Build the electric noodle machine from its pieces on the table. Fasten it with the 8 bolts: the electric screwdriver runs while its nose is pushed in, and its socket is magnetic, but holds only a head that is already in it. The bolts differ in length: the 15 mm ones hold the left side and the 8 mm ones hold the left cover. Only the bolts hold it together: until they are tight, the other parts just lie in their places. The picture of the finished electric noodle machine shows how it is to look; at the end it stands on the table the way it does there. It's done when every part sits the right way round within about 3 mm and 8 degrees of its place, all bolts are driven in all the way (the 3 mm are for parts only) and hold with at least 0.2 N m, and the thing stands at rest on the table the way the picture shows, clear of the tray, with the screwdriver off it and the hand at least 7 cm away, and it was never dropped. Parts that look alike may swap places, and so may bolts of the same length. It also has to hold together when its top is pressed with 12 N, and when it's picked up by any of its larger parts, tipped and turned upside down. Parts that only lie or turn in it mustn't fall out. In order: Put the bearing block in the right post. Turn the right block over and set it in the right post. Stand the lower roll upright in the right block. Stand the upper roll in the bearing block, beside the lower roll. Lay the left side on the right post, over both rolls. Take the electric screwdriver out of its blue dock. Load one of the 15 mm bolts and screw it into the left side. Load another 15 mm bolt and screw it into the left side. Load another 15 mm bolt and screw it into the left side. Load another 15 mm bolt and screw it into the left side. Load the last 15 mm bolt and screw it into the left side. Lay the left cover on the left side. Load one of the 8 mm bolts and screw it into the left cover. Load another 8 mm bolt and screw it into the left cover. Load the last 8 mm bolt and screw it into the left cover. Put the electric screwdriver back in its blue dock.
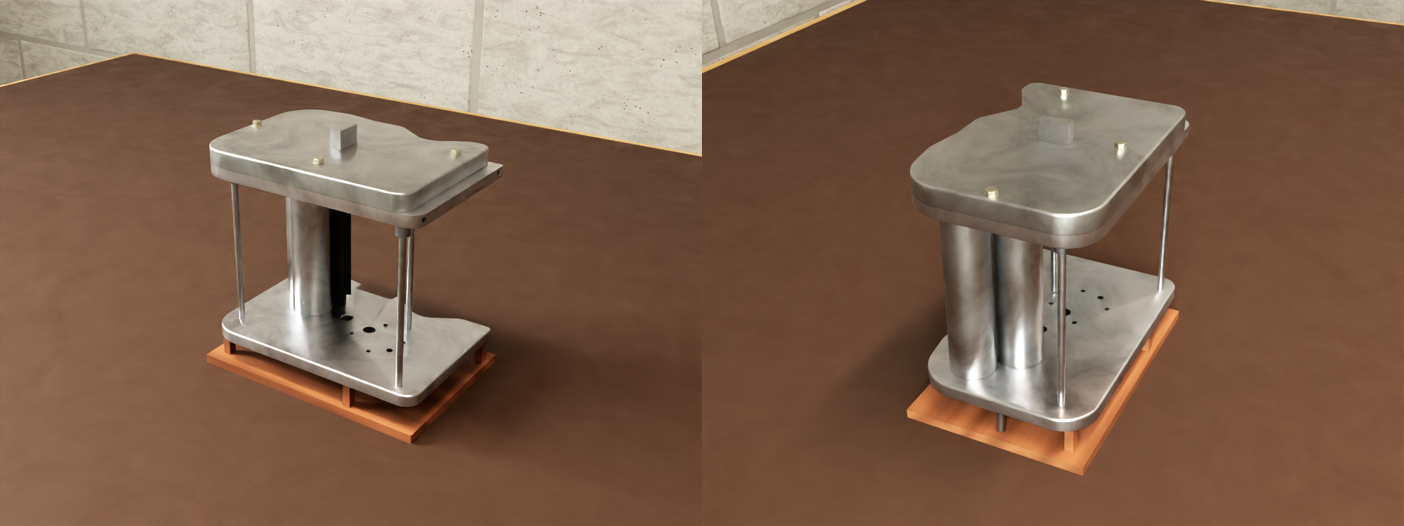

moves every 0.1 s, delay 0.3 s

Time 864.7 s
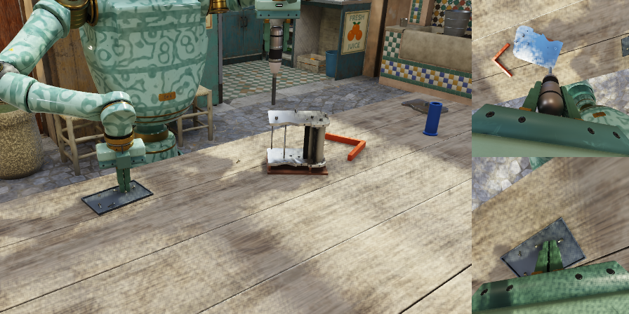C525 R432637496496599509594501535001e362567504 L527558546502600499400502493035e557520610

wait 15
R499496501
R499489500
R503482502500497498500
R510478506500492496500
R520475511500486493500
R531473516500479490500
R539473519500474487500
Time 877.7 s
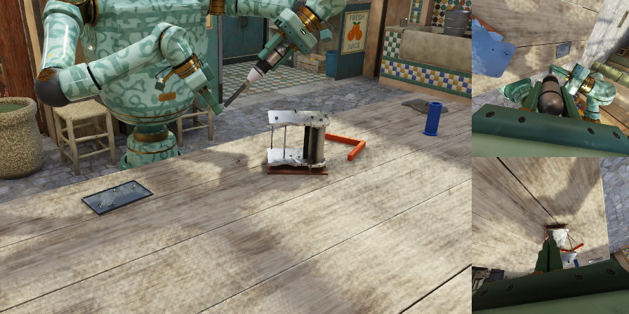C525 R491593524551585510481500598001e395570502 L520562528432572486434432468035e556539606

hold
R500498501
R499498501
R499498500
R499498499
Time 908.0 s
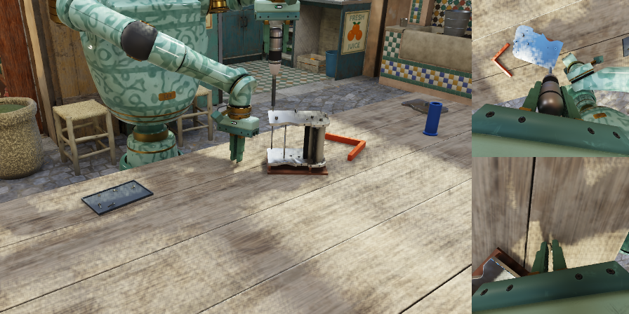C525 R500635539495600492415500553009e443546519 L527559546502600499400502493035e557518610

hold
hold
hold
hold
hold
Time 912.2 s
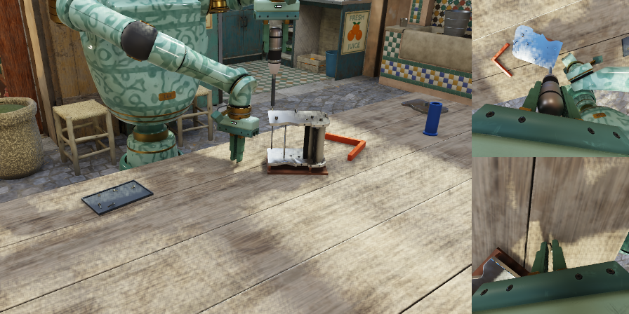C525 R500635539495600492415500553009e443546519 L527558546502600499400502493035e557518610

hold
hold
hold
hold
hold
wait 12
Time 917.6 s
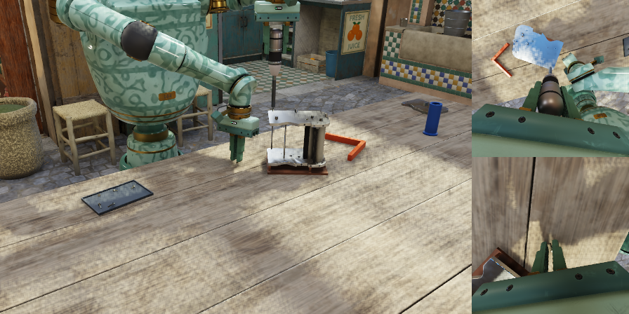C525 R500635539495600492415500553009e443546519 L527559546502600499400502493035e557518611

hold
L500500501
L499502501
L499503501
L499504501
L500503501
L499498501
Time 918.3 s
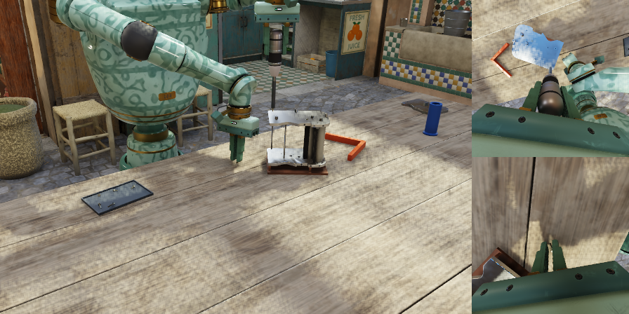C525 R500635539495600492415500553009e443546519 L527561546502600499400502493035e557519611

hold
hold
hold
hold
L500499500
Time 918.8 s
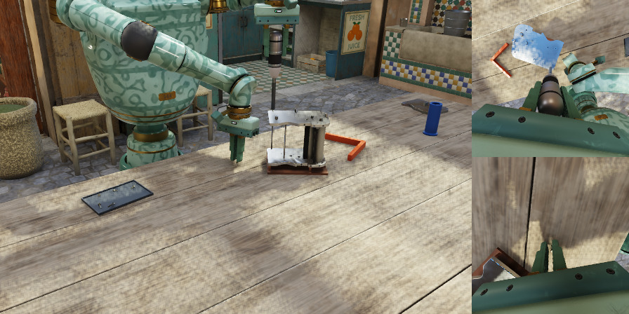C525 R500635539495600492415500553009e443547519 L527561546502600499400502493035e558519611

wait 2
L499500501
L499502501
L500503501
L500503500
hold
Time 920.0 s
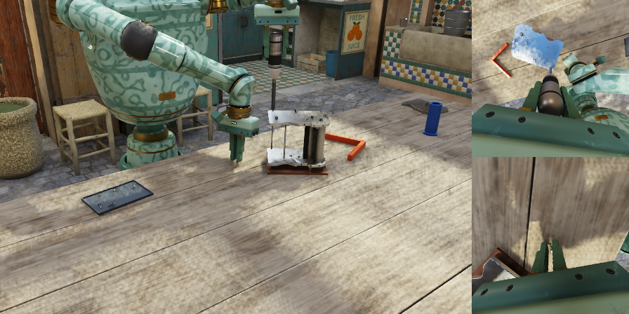C525 R500635539495600492415500553009e443547519 L527562546502600499400502493035e558520611

hold
L499503500
hold
L500504500
L500503501500500501500
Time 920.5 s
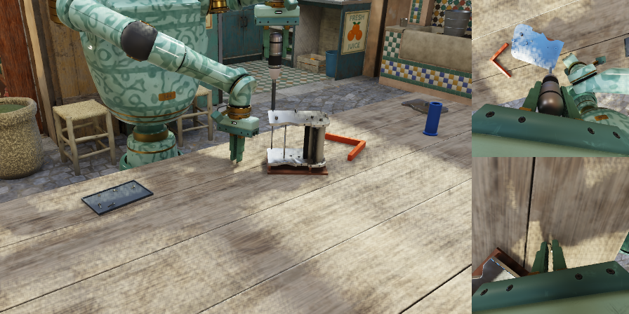C525 R500635539495599491415500553009e443547519 L527562546502600499400502493035e557518611

L500503501
hold
L499504500
hold
hold
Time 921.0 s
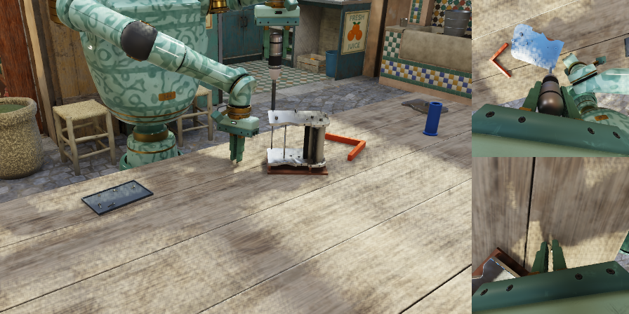C525 R500635539495600491415500553009e443547519 L527562546502600499400502493035e558518611

hold
L500504501
hold
hold
hold
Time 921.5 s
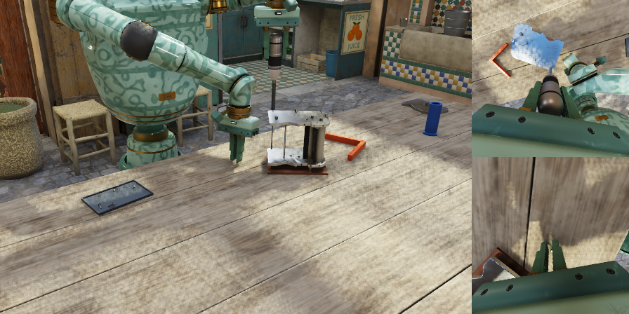C525 R500635539495599491415500553009e443547519 L527562546502600499400502493035e558519611

L499504500
hold
hold
hold
hold
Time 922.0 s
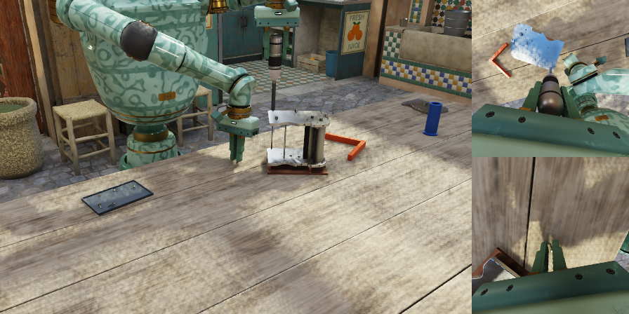C525 R500635539495599491415500553009e443547519 L527563546502600499400502493035e558519611

hold
L499504501
hold
hold
L500504500
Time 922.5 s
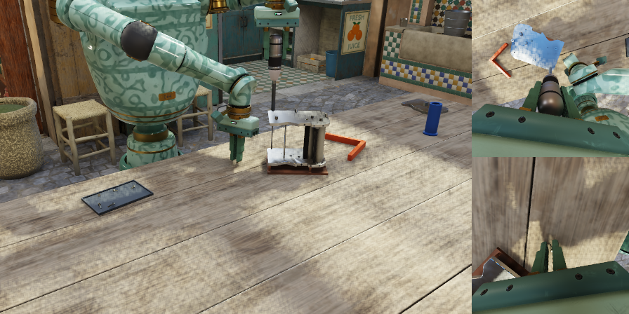C525 R500635539495599491415500553009e443547519 L527563546502600499400502493035e558519611

hold
hold
hold
L499504501
hold
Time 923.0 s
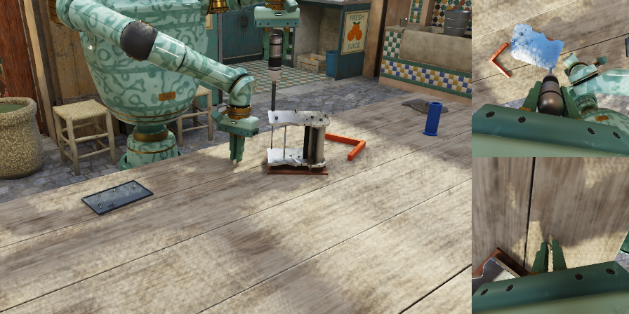C525 R500635539495599491415500553009e443547519 L527563546502600499400502493035e558519611

hold
hold
hold
L499504500
hold
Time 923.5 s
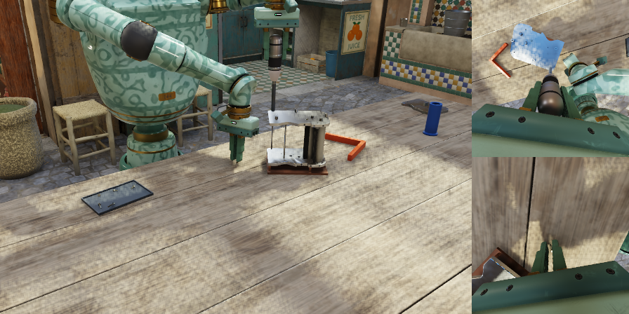C525 R500635539495600491415500553009e443547519 L527563546502600499400502493035e558519611

hold
L500504501
hold
hold
L499504500
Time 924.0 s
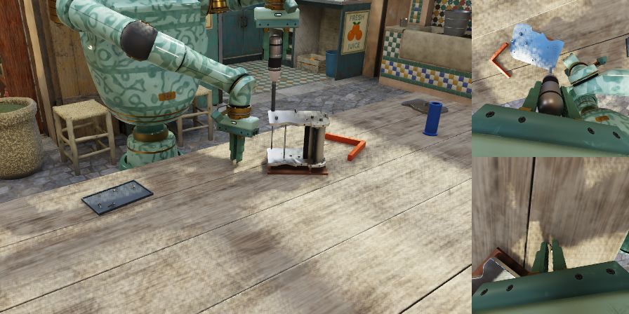C525 R500635539495599491415500553009e443547519 L527563546502600499400502493035e558519611

hold
hold
hold
L499504501
hold
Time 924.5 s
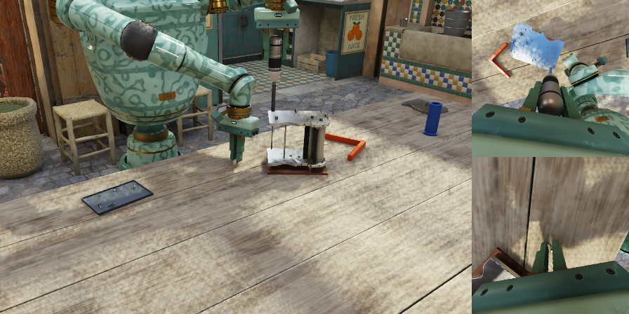C525 R500635539495599491415500553009e443547519 L527564546502600499400502492035e558519611

hold
hold
hold
hold
hold
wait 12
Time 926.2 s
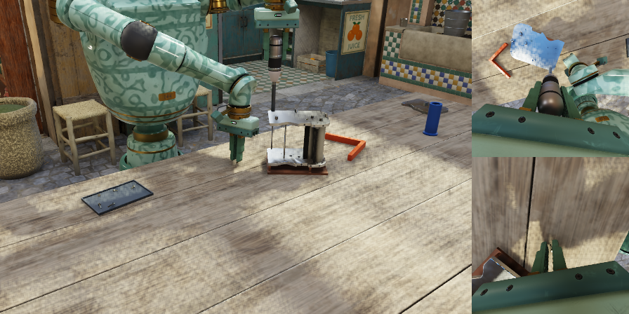C525 R500635539495599491415500553009e443547519 L527564546502600499400502493035e558519611

hold
hold
hold
hold
hold
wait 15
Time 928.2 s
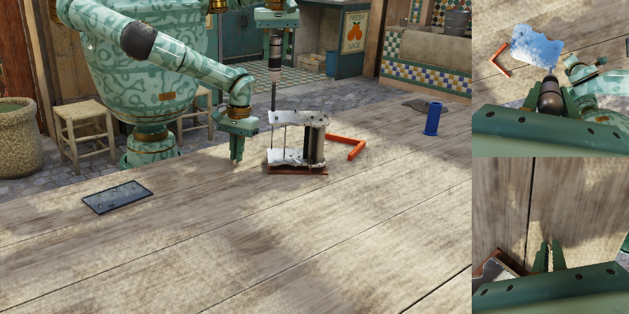C525 R500635539495599491415500553009e443547519 L527564546502600499400502493035e558519611

hold
hold
hold
hold
hold
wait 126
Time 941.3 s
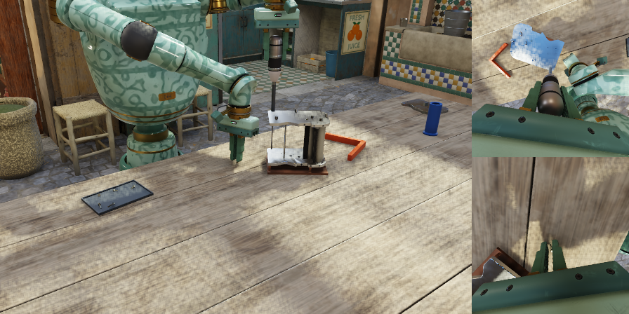C525 R500635539495599491415500553009e443547519 L527564546502600499400502493035e558519611

hold
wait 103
R500501500
R500503501
R500504501
R500504500500501500500
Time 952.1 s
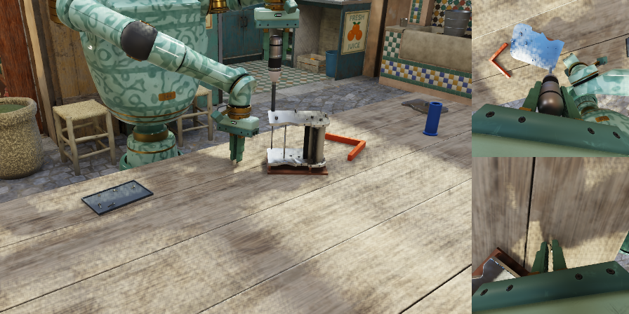C525 R500635539495599491415500553009e443547519 L527564546502600499400502493035e558519611

R500504499
R500503500
R500502500
hold
R500500500500500500497
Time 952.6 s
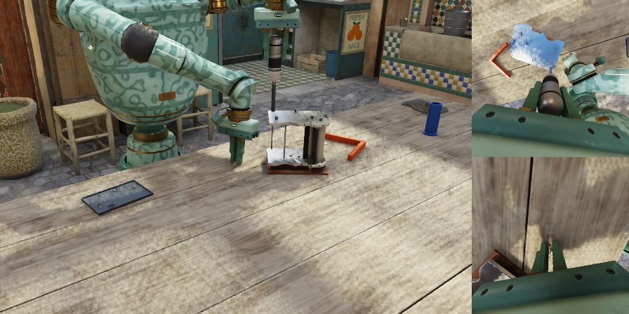C525 R500637539495600492416500554009e444548520 L527564546502600499400502493035e558519611

hold
L500505500
R499500500
R499500500500500500495 L499504501
hold
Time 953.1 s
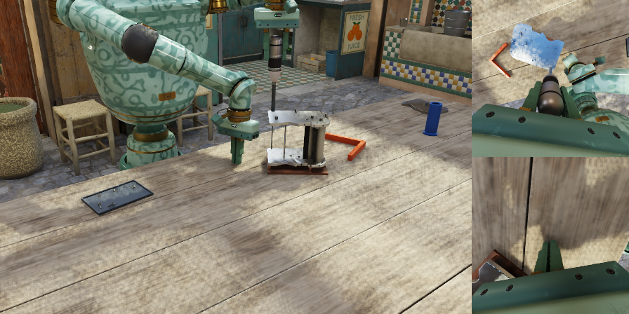C525 R500637539495600492416500554003e444548520 L527564546502600499400502493035e558519611

hold
hold
hold
hold
hold
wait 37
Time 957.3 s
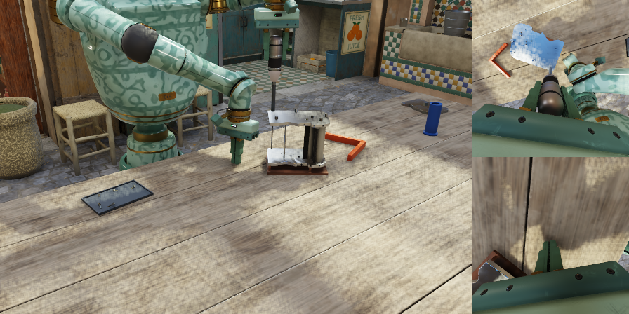C525 R500638539495600492416500554001e444548520 L527564546502600499400502493035e558519611

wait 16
R500495500
R500488499
R499480497502500498500e494483489
R496475494507500495500
R493469490513500492500 L499500500
R491464486518500489500 L499494500
R489460482522501487500 L496490500498503502500
R486457480525501485500 L490487499495507504500
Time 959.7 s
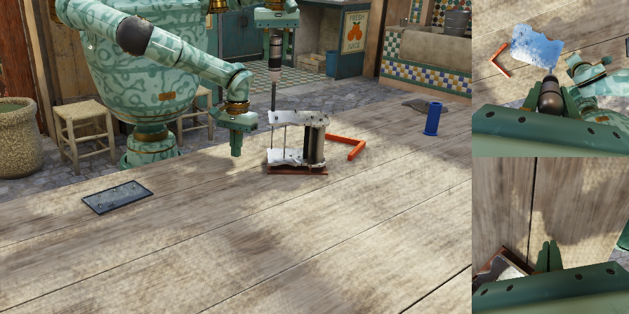C525 R499627537502600501416501554001e437541511 L527563546502600499400502493035e558519611

R485456481526501484500 L481484497489513506500
R486457481525501485500 L476488496484518507500
R490464484521500488500 L473491496481522507500
R494474488516500490500 L472492496479523507500
R496483492511500493500 L473493496479521505500
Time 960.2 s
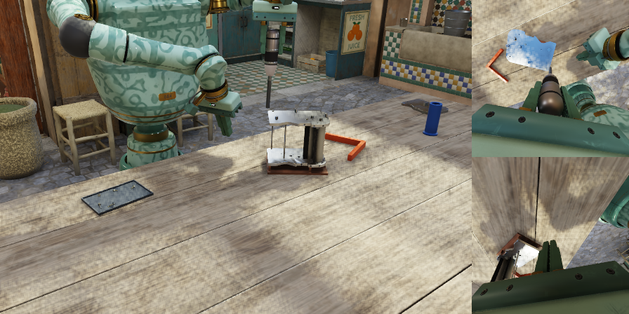C525 R493606528526589537417501556001e407542495 L522558545495599489400496507035e559522614

R497489495507500496500 L475495496481518504500
R498492497504500498500 L479497496484515502500
R498496498503500499500 L484498497488511501500
R499497499 L490501497492506501500
L494503497496503501500
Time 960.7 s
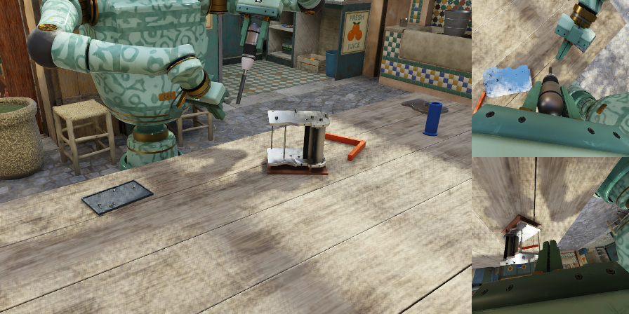C525 R490594523538574555417500556001e398545494 L507555542475587458412497547035e561534619

L497503498
L498503498
hold
L499500500
hold
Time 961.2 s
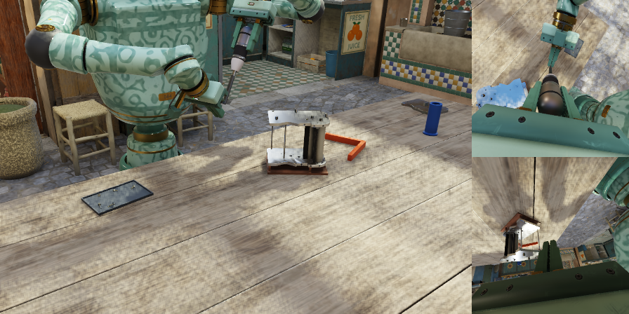C525 R490594522538573556417500556001e398546493 L504557541471584454415500553035e561539619

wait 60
R500499501
R501498502
R501497503
R501497503
R501497503
R501497502
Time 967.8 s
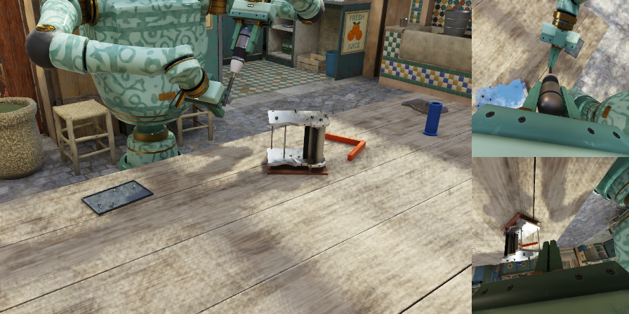C525 R490593523538573556417500556001e398545494 L504557541471584454415500553035e561539619

R501497501
R501498501
R501498502
R500498502
R499498501
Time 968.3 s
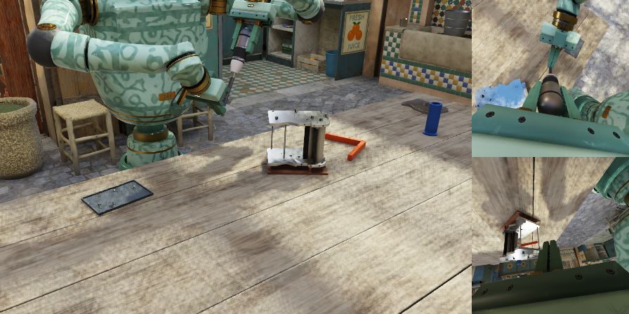C525 R491592523538573556417500556001e399545494 L504557541472584454415500552035e561539619

hold
R499498500
hold
R500499500
R501499500
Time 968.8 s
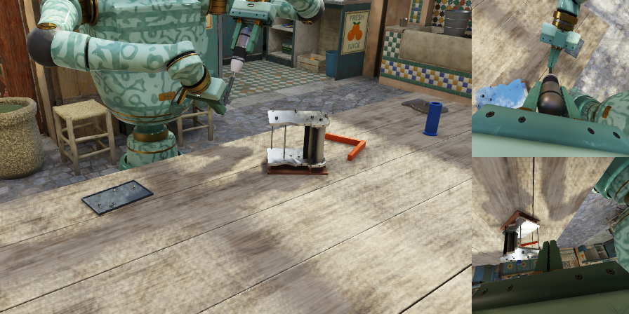C525 R491592523538574556417500556001e399545493 L504557541471584453415500552035e561539619

R502499500
R501499501
hold
hold
hold
hold
